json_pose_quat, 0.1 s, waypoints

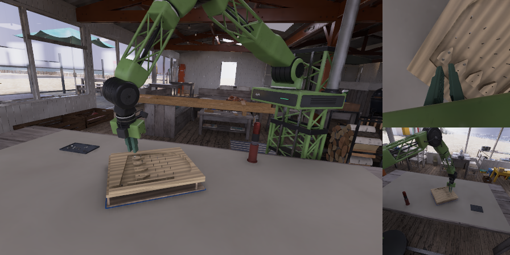R 915 165 84, -15 -25 -96, -80 60 -4, 12. Base. Camera 946 877 379, -34 -90 -26, -94 33 5
{"arm": {"position": [0.915, 0.165, 0.084], "rotation": [0.123, 0.440, -0.886, 0.082], "gripper": 0.012}, "base": [0.000, 0.000, 0.000]}

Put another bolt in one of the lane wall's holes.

{"arm": {"position": [0.949, 0.119, 0.081], "rotation": [0.040, 0.388, -0.920, 0.032]}}
